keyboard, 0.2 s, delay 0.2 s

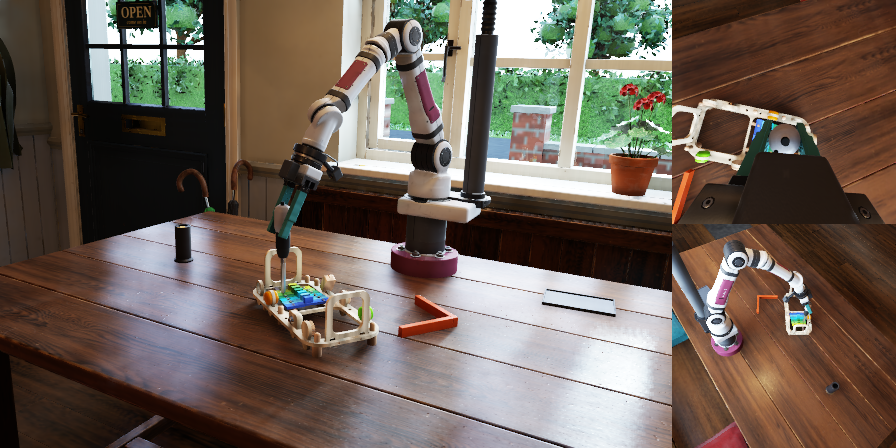R -104 300 1128, -35 90 -24, -58 0 82, 35. Camera 471, 1 24 97, 100 -3 0

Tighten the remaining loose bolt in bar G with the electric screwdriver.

> x34
